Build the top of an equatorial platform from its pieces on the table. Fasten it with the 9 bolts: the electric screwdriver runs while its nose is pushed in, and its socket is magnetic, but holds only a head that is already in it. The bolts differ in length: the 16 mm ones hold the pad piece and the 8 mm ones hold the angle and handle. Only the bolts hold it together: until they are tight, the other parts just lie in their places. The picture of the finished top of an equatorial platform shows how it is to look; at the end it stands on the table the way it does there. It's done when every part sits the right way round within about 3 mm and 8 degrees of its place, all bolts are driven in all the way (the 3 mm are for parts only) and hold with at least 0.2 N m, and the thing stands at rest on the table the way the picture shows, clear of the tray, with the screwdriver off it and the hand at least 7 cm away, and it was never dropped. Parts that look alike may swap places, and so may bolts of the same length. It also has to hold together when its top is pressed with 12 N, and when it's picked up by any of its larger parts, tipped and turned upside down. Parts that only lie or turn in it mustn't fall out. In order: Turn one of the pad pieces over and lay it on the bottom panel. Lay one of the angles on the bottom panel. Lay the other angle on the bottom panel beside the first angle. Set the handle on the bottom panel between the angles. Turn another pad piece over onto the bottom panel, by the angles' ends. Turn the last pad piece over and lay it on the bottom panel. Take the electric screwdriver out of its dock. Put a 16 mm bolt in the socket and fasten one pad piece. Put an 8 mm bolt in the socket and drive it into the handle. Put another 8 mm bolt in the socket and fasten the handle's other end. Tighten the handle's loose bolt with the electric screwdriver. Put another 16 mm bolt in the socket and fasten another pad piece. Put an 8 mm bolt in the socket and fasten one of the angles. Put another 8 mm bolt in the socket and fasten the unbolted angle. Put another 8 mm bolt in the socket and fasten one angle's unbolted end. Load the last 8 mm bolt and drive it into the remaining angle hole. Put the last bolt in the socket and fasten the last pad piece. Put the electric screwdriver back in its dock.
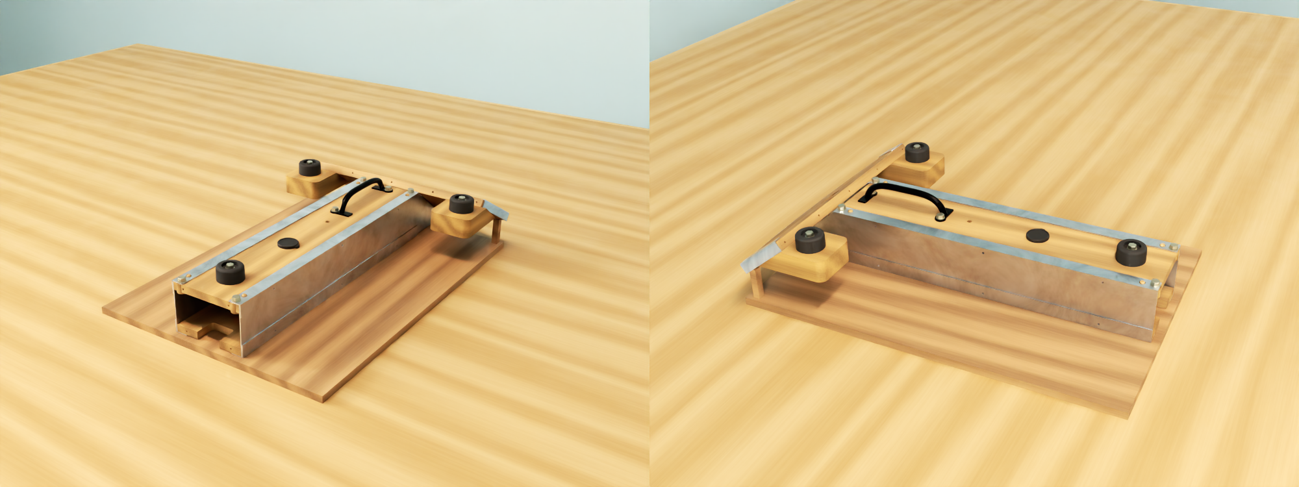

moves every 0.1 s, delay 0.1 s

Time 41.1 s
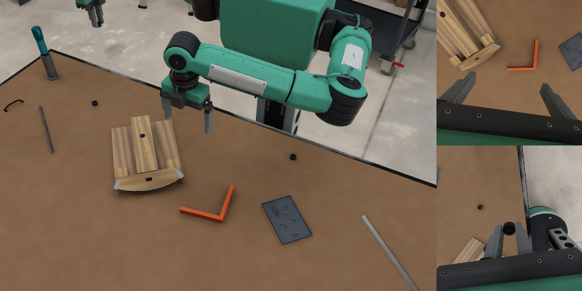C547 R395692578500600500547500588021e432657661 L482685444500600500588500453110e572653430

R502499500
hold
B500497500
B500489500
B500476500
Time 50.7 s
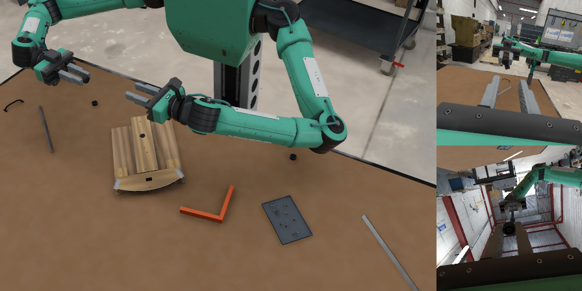C547 R412676477588508454546499589021e346687593 L444673464412500547547500588032e578706458

R544493478498501497500
R542495486498500498500 L501498501
R536497495498500498500
R527498501
R519498503
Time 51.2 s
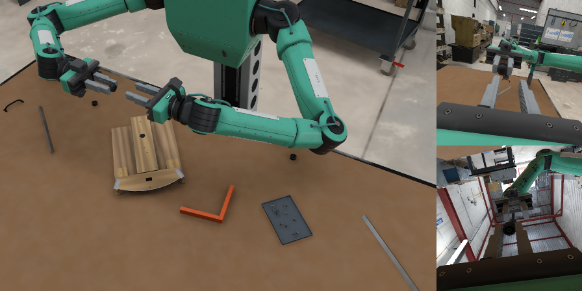C547 R433673466588501453547500588021e350689577 L444673463412500547547500588032e577706458

R512498503
hold
hold
hold
hold
R501499502
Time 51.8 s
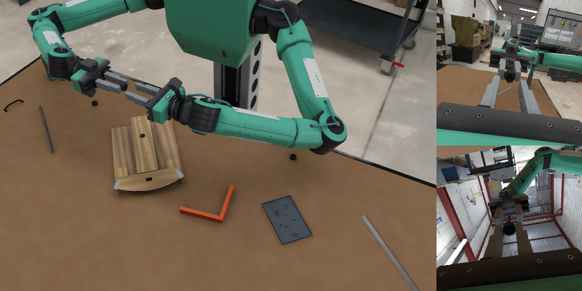C547 R438673467588500453547500588021e351689575 L444673463412500547547500588032e577706458

hold
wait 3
L500499502
L498498503e498497499
L497498504
L496498504
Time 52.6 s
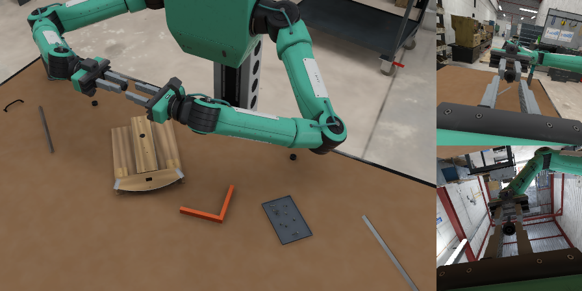C547 R439673467588500453547500588021e351689576 L443673464412500547547500588032e577705457

L496499504
L496499503
L497499503
L497498503
L496498503
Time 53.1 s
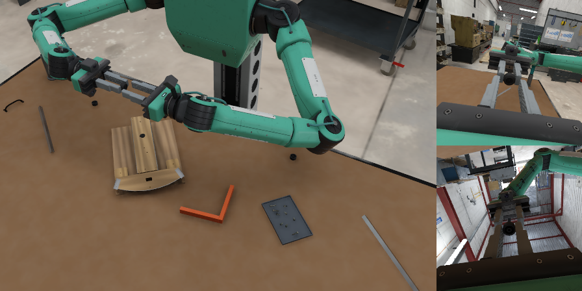C547 R439673467588500453547500588021e351689576 L441673465412500547547500588032e575705457

L496499503
L497499503
L498499503
L498499503
L498499502
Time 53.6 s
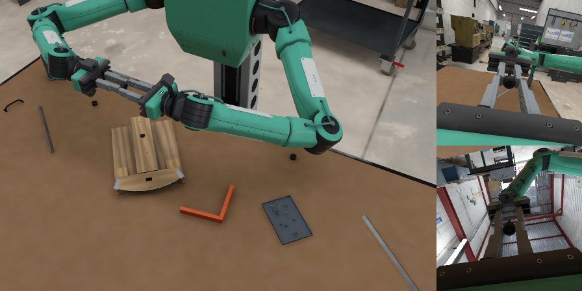C547 R439673467588500453547500588021e351689576 L439673466412500547547500588032e574705456

hold
L499499501
L499499502
L501499501
hold
